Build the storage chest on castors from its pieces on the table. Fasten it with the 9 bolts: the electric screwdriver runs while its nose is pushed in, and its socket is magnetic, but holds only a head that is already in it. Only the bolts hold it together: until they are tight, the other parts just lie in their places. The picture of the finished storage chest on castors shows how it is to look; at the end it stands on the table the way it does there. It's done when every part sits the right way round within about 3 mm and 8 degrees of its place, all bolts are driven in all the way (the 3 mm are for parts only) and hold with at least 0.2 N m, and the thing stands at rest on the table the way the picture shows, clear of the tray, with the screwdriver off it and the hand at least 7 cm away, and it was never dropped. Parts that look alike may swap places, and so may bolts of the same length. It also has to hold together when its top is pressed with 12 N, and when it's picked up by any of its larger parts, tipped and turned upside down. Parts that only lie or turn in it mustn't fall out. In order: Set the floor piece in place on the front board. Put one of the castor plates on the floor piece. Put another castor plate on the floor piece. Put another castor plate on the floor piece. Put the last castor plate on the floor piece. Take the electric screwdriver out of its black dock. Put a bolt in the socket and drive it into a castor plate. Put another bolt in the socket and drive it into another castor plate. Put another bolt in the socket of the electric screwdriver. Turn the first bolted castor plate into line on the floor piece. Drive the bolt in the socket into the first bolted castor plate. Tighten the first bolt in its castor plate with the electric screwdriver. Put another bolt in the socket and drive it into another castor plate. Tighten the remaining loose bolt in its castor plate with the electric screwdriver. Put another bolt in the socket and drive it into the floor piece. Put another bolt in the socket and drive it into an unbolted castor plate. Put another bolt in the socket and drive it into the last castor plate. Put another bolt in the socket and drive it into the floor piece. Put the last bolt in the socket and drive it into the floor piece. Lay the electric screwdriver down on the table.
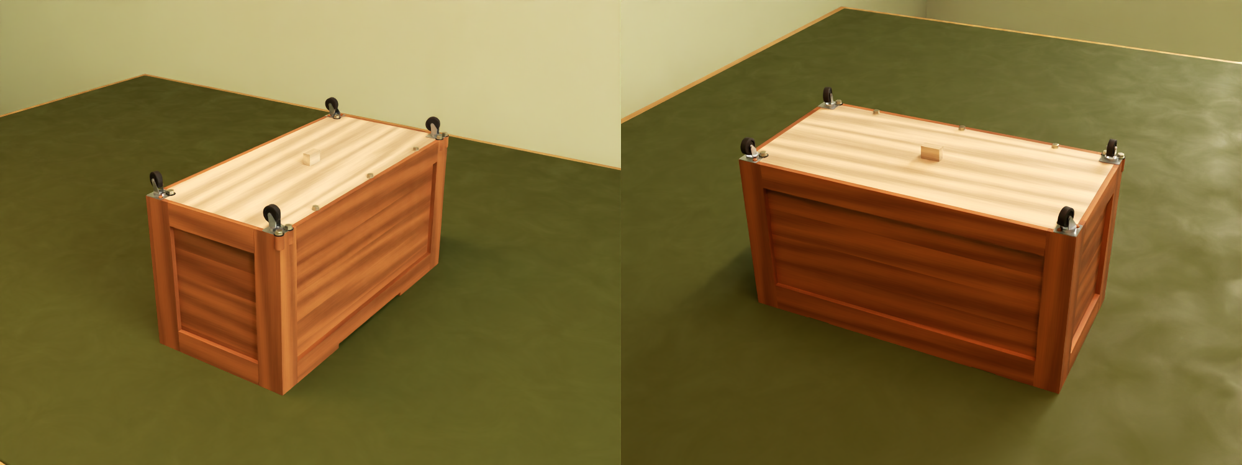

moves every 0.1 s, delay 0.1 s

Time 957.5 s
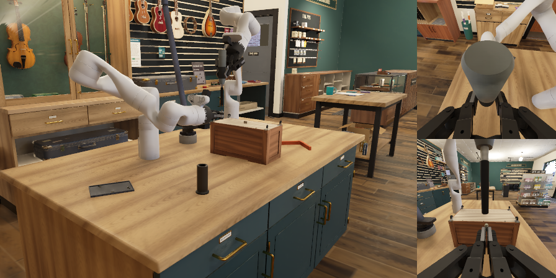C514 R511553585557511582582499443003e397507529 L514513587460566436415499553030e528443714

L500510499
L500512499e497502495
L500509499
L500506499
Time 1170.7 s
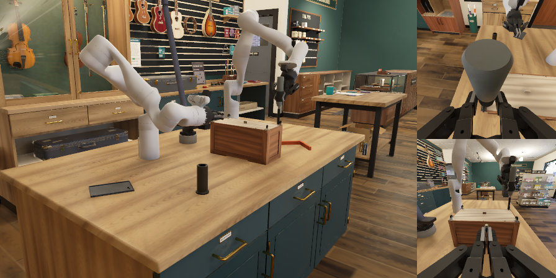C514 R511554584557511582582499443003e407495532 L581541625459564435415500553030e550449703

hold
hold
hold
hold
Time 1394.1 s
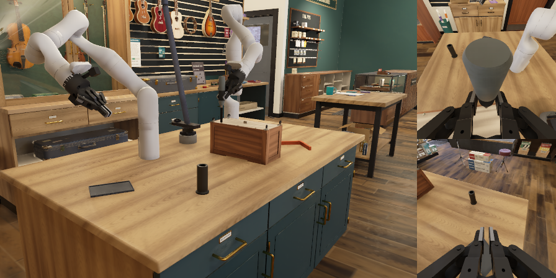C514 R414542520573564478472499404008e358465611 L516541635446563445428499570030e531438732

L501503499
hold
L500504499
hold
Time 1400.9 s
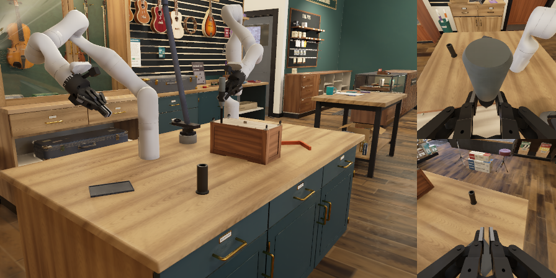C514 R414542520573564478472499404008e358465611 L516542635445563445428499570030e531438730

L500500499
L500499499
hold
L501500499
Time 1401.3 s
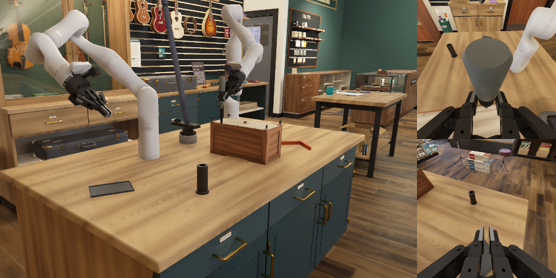C514 R414542520573564478472499404008e358465611 L516542635445563445428499570030e531438731

hold
hold
hold
hold
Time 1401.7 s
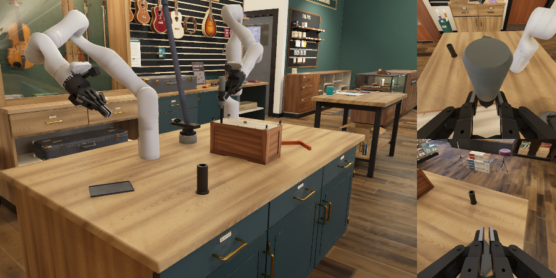C514 R414542520573564478472499404008e358465611 L516541635445563445428499570030e531438731

hold
hold
hold
hold
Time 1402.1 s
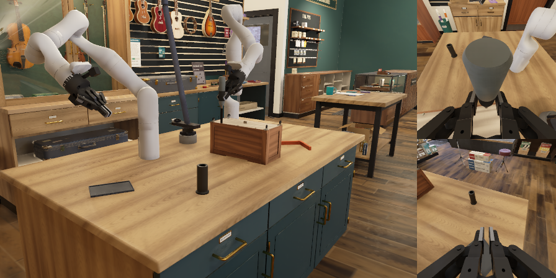C514 R414542520573564478472499404008e358465611 L516541635445563445428499570030e531438731

hold
hold
hold
hold
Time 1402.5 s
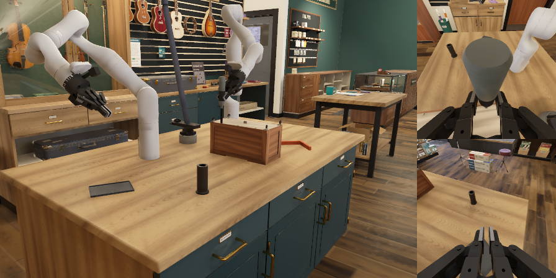C514 R414542520573564478472499404008e358465611 L516541635445563445428499570030e531438731

hold
hold
hold
hold
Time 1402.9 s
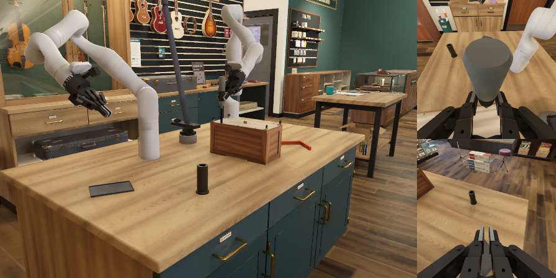C514 R414542520573564478472499404008e358465611 L516541635445563445428499570030e531438731

hold
hold
hold
hold
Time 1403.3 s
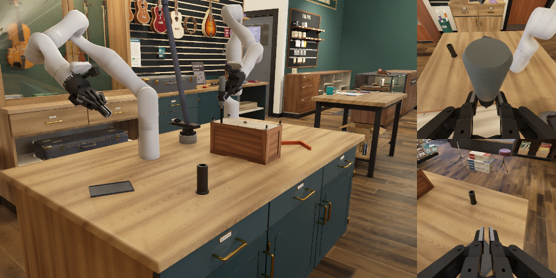C514 R414542520573564478472499404008e358465611 L516541635445563445428499570030e531438731

hold
hold
hold
hold
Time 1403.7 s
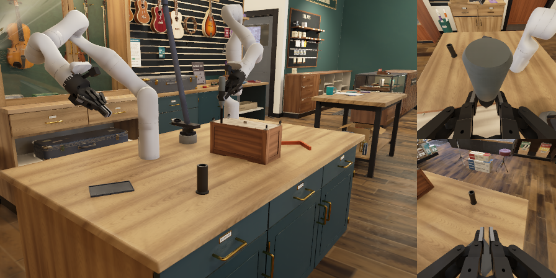C514 R414542520573564478472499404008e358465611 L516541635445563445428499570030e531438731

hold
hold
hold
hold
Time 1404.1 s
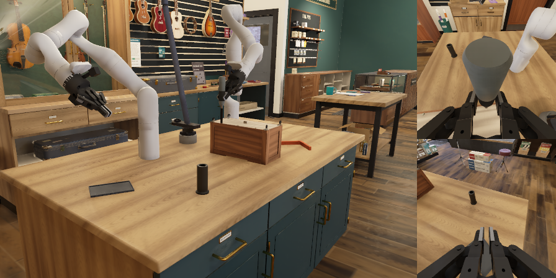C514 R414542520573564478472499404008e358465611 L516541635445563445428499570030e531438731

hold
hold
hold
hold
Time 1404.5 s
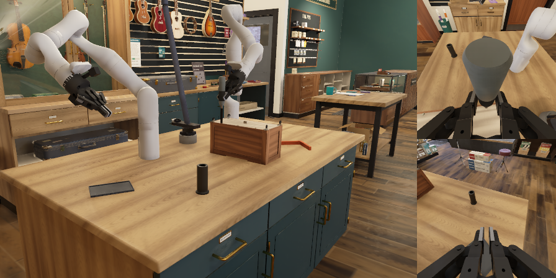C514 R414542520573564478472499404008e358465611 L516541635445563445428499570030e531438731

hold
hold
hold
hold
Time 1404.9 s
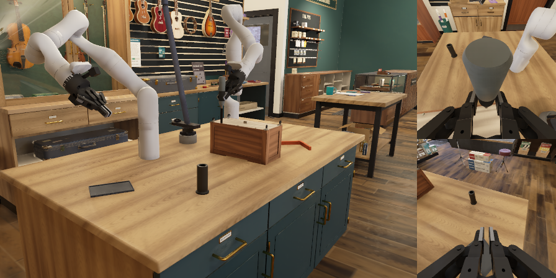C514 R414542520573564478472499404008e358465611 L516541635445563445428499570030e531438731

hold
hold
hold
hold
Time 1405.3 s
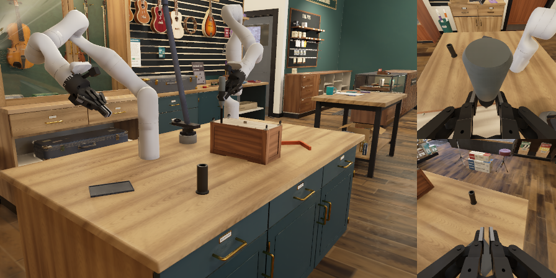C514 R414542520573564478472499404008e358465611 L516541635445563445428499570030e531438731

hold
hold
hold
hold
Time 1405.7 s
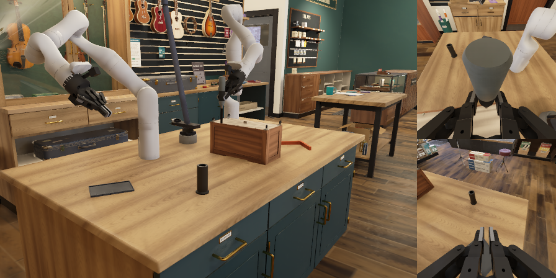C514 R414542520573564478472499404008e358465611 L516541635445563445428499570030e531438731

hold
hold
hold
L503501496502500502500
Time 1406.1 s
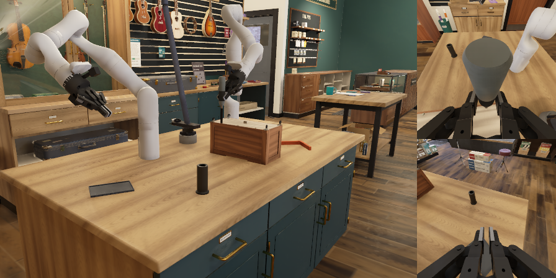C514 R414542520573564478472499404008e358465611 L516541635445563445428499570030e531438731

L506500493505500505500
L509501490507500508500
L511501489509499510500
L512502487510499511500
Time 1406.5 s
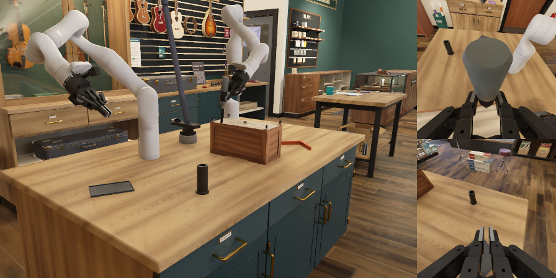C514 R414542520573564478472499404008e358465611 L519542631438563453430482569030e531442718

L512503487510499511500
L512503488510499511500
L511502489508499510500
L507496493505499506500
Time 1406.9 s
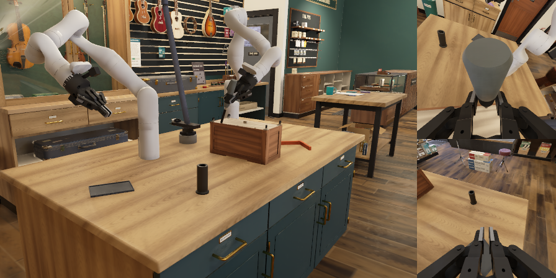C514 R414542520573564478472499404008e358465611 L524544627428558462435460564030e536449700

L504487497
L505475502498499498500
L509467506497499497500e495486528
L520470516495498494500
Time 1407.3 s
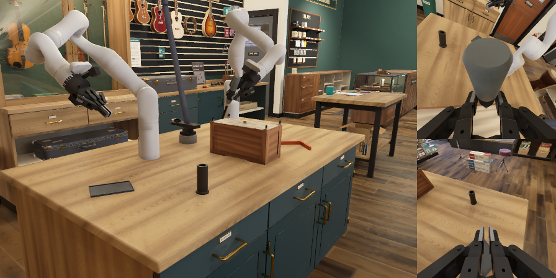C514 R414542520573564478472499404008e358465611 L527535627429558461433461564030e535446706

L534482527492497491500
L543492533490496489500
L543496534490496489500
L540498533491497489500
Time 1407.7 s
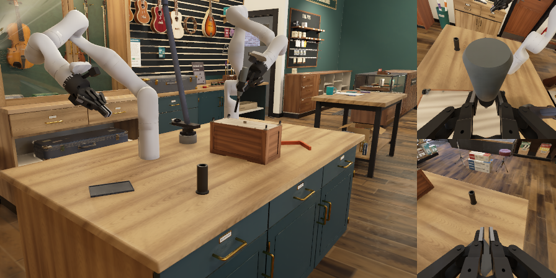C514 R414542520573564478472499404008e357466611 L542530639439562450426480564030e537440723

L537498530492497489500
L530498524494497491500
L523499516495498493500
L516500510497499495500
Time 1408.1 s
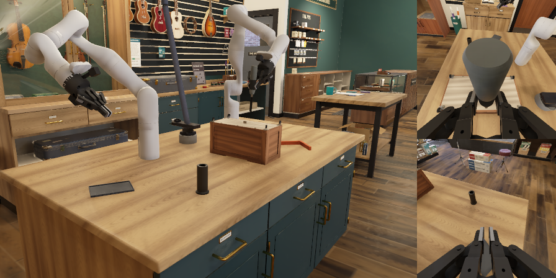C514 R414542520573564478472499404008e357466611 L555530650450563441422496563030e539438734

L511499506498499497500
hold
L501500501
hold
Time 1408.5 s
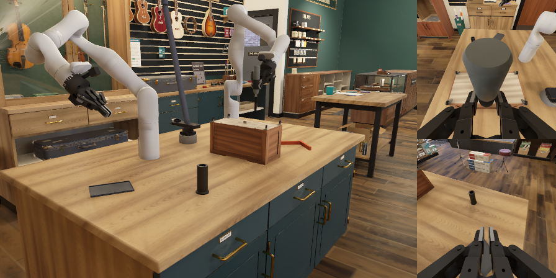C514 R414542520573564478472499404008e358465611 L558530651452563440421499562030e539437736

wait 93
L501498502500500499500
L503497505502500498500
L508504513505500495500
L513515522509500493500
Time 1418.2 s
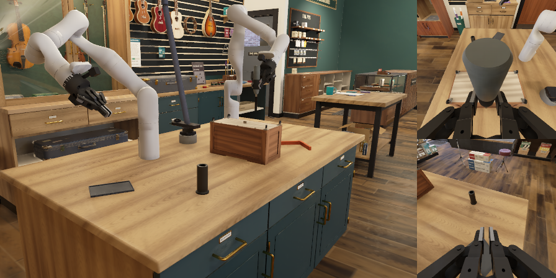C514 R414542520573564478472499404008e358465611 L559529653453566441421500562030e538437738

L518524529512500490500
L522528533515500488500
L525530536516500487500
L526531538516500487500
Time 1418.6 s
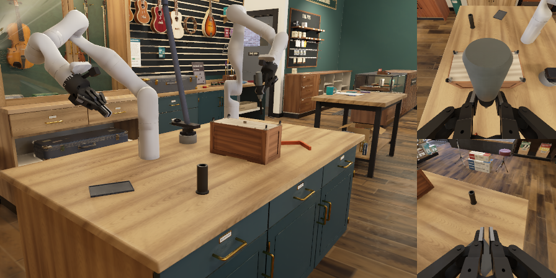C514 R414542520573564478472499404008e358465611 L567540665464581454421500562030e538437742

L525531538516500487500
L523531538517500487500
L523532537517500487500
L524532537516501487500e497501487
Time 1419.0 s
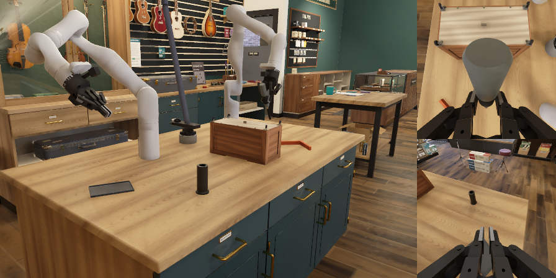C514 R414542520573564478472499404008e358465611 L577553681480595474422500562030e537437742

L524532537516501487500
L522531536517500487500
L521531536517500487500
L521531537517501486500
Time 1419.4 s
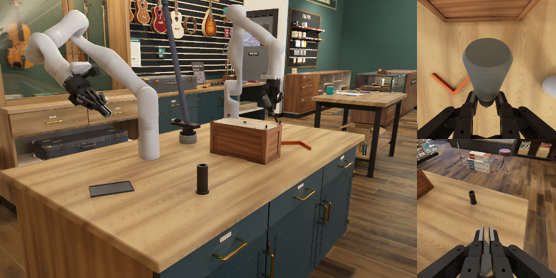C514 R414542520573564478472499404008e358465611 L586567696498600497422500563030e536438732

L522531538516501486500
L523532538516500487500
L524531537516500487500
L523530537516500487500
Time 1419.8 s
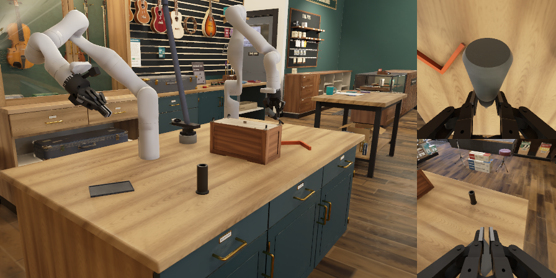C514 R414542520573564478472499404008e358465611 L596580711516597519423500563030e535444712

L522529537516500487500
L521529539516500487500
L519527535515501488500
L516525528513501490500
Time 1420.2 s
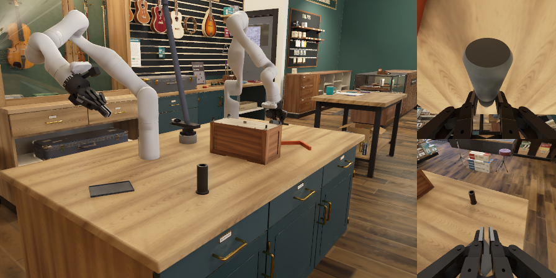C514 R414542520573564478472499404008e358465611 L605593726532586540423500563030e536462682

L511524518509500493500
L506523511505500496500
L502521505
L500517501
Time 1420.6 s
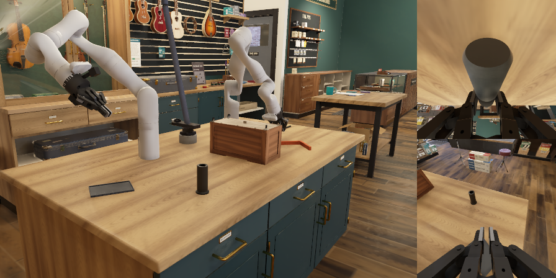C514 R414542520573564478472499404008e358465611 L609604733540578549423500564030e539480665

L499514500
L500511500
L500507501
hold
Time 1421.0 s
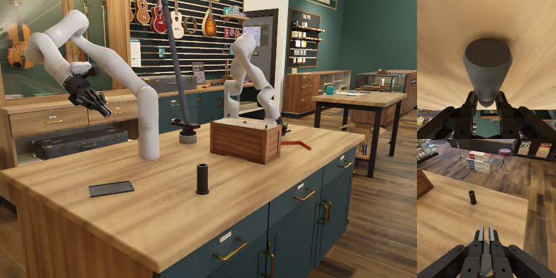C514 R414542520573564478472499404008e358465611 L609609733540578549423500564030e541484663

hold
hold
hold
hold
